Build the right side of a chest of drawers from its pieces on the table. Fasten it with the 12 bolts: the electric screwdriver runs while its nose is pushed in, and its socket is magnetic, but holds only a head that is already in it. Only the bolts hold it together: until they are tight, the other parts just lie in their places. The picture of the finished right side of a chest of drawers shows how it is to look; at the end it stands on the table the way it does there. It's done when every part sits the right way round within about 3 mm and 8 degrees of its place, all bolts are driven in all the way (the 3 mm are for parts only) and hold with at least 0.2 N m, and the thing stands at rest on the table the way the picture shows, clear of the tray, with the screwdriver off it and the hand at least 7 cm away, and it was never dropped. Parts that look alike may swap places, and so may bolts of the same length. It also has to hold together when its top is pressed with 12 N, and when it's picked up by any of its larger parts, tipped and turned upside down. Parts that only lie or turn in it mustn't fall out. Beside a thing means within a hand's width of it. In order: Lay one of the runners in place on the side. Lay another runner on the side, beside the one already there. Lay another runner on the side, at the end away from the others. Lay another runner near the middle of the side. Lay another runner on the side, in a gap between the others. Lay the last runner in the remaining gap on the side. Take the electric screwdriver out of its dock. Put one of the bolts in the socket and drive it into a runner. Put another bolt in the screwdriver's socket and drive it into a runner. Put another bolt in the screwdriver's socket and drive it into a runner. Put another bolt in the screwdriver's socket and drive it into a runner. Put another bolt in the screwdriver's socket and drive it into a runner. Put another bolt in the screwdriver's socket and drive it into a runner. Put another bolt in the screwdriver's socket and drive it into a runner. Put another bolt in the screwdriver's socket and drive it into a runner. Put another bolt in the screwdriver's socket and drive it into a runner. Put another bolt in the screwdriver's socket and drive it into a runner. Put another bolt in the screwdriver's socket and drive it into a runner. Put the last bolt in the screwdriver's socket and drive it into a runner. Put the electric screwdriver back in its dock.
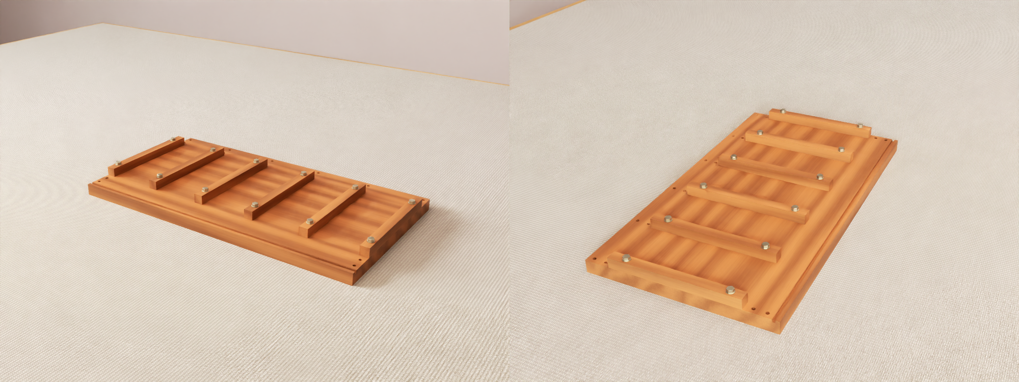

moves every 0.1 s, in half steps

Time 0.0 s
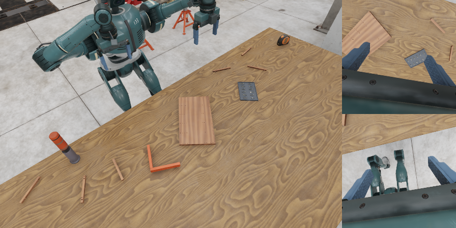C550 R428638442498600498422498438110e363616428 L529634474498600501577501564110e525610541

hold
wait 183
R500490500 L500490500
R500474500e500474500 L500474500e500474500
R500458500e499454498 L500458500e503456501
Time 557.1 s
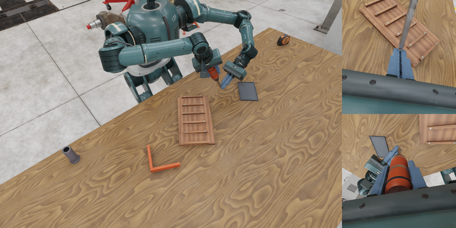C550 R535651433534589529407536499036e441600399 L547685443436557448436499577002e589648546

hold
hold
L499498498
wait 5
R500502500499498498500
R500502500496492498500
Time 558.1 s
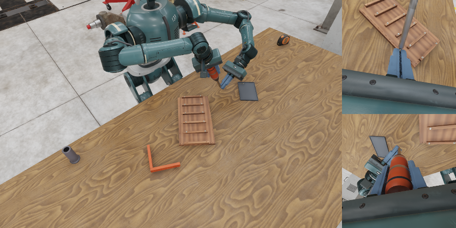C550 R535652433535589529407537498036e441600399 L547684443436556448436499577002e589648546

R500500500494482494500
R501500502486466488500
R501498502480452482500
R500498500474440481500
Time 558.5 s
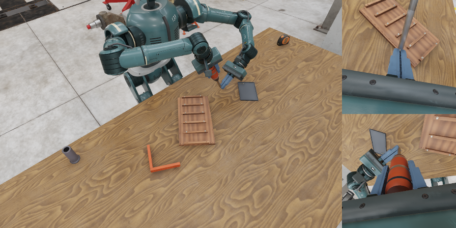C550 R535652433535589528414542473036e441603398 L547684443436557448436499577001e589648546

R500498500472432477500e502516496 L497500499
R500500500471428475500
R500498500472430477500
R502498499475438478500
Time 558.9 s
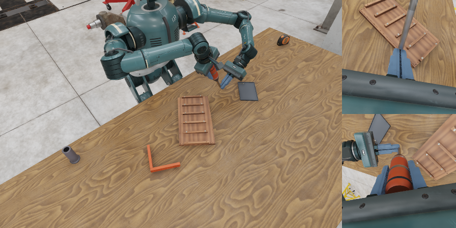C550 R535652433535589527443544431036e442607397 L547685443436557448436499577001e589648546

R503498501480448482500
R501498502484462486500
R501498502490478492500
R500498500495490496500
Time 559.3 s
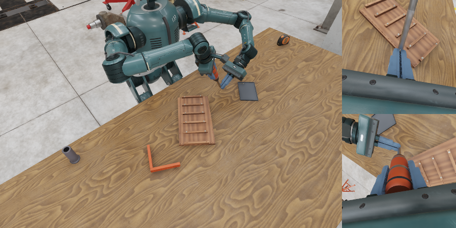C550 R535652433536589527477537410036e443609396 L547684443436556448436499577002e589648546

Re498494501
hold
hold
hold
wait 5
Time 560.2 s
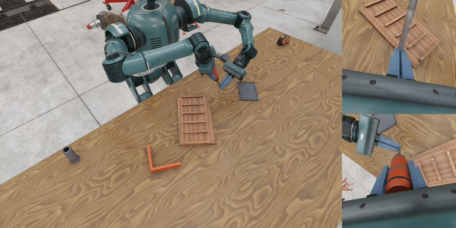C550 R535652433536589527478536409036e443609396 L547684442436556448436499577002e589648546

L500502500500500500515
hold
hold
hold
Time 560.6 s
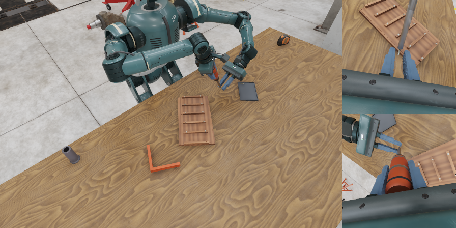C550 R535652433536589527478536409036e443609396 L547685442436556448436499577017e589648546

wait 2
L502498503
L507496508
L517492516
L525486522503498501500
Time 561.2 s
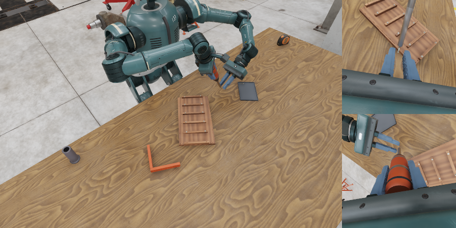C550 R535652433536589527478536409036e442609396 L548684444436557448436499577017e589648548

L533486527511492503500
L534492529519486505500
R498498497501502502500 L533500527529478506500
R497500490502508503500 L529510525539472507500
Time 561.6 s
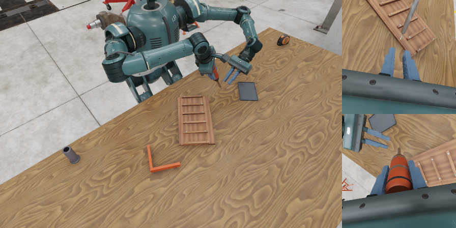C550 R535652432536589527478536410036e442609396 L555682450440562449429487569017e589644553

R495502473502518511500 L527514521542466507500
R490506450501528518500 L524516520545462508500
R489510432502538522500 L522514524544460506500
R486514419504546526500 L523516526543458505500
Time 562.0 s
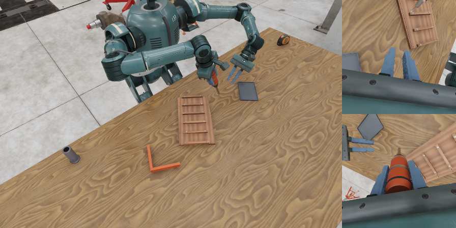C550 R533653425531592523460534415036e442607396 L560685455448572455416466543017e590640554

R485512418502548527500 L524516525541458506500e502480503
R482508417499550526500 L525516522540456504500
R483506419497552525500e511480510 L525514522538454500500
R482508417496552524500 L524514525536454502500
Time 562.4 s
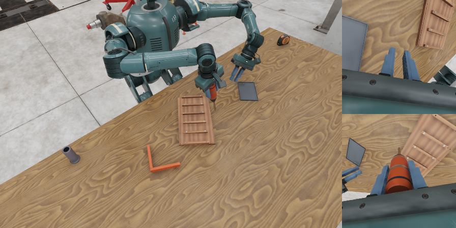C550 R530656404517598513422521441036e444605398 L566689461460585465410457497017e590637554

R485510418495552522500 L526514524533452501500
R487512417492552521500 L526516524534450498500
R487514421491550520500 L523516526533450496500
R485520429490546515500 L523514526530450496500
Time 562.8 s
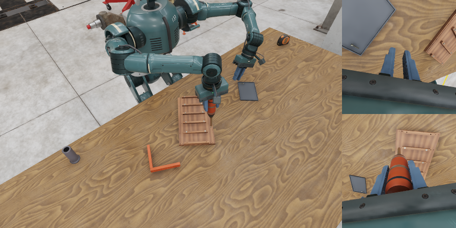C550 R527659386504600504403505474036e450604400 L572692466472593475419463455017e590635554

R487524445491536512500 L524514525527448495500
R492526463494522509500 L524514525526448493500
R497524480498512504500 L524514525525448492500
R498520492 L524512525523446491500
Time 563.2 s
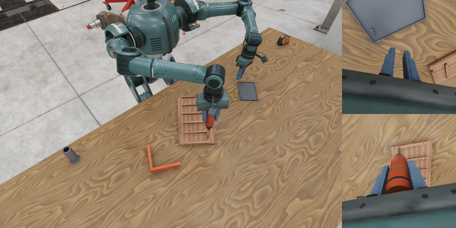C550 R525665377497600499400497494036e453607400 L577695472485598485443479421017e590634554

R500510500 L524512525522446489500
L524512525521446488500
L522516521516450488500e501494495
L521522520512458488500
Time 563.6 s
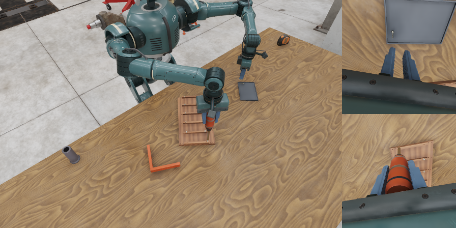C550 R525667377498600499400498494036e453608400 L583699477497600496478495403017e590634554

L516528514508468490500
L508534509506480494500
R500498500 L502530503503490498500
L500522500
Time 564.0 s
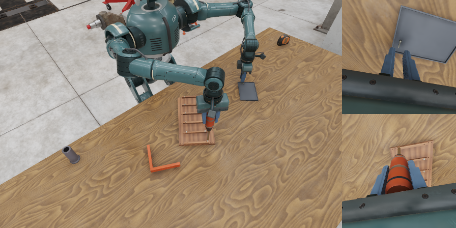C550 R525667377498600499400498494036e453608400 L585705479502600501494501400017e591635553

L499512498
hold
hold
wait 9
R498498501
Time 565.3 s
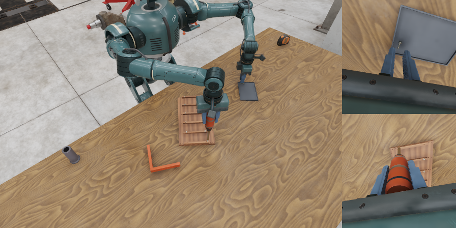C550 R525667377498600499400498494036e453608400 L585707479502600501494501400017e591636553

hold
R498500504
R499504505
R499508505
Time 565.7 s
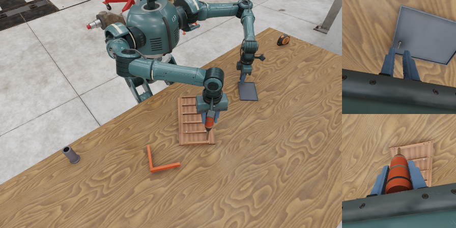C550 R524667378498600499400498494036e452608400 L585707479502600501494501400017e591636553

R499510505
R499508505
R499504505
R499504503
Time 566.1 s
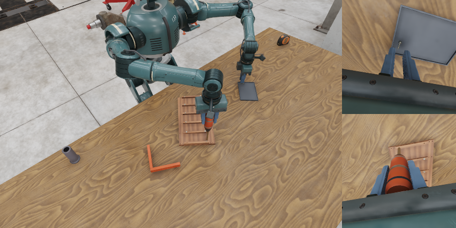C550 R524670379498600499400498494036e452608399 L585707479502600501494501400017e591636553

R498502501
R498500501e501492502
R501500502
hold
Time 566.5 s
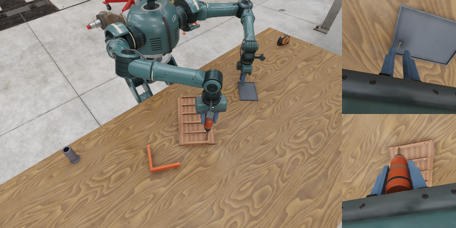C550 R524670379498600499400498494036e452608399 L585707479502600501494501400017e591635553

R501502502 L500502500
hold
R500500500
R500500500
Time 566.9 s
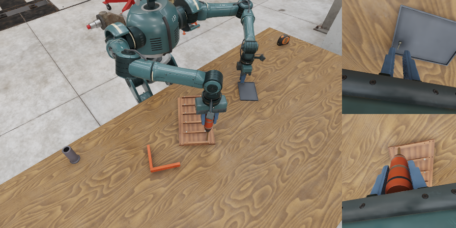C550 R524671379498600499400498494036e452608399 L585707479502600501494501400017e591635553

R500502500
R500504500
R500504500
R500502500
